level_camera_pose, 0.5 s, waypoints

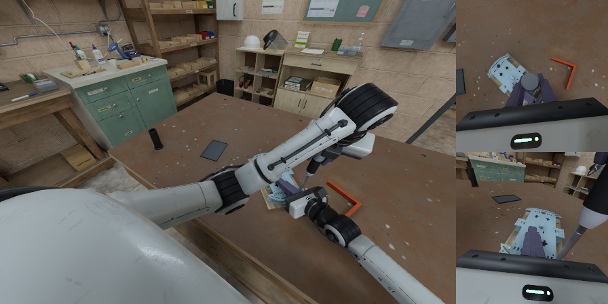R 203 505 375, -35 34 87, 93 0 38, 0. L 286 347 343, 23 88 41, 87 0 -49, 34. Base. Head 33 43. Camera 559, 0 68 73, 100 0 0
R551626344465534587593500538000 L571587336523588541587500451034 B500500500 E500500

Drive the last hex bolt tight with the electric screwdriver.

R551628344465536586593500538001 L571588336523588541587500451024
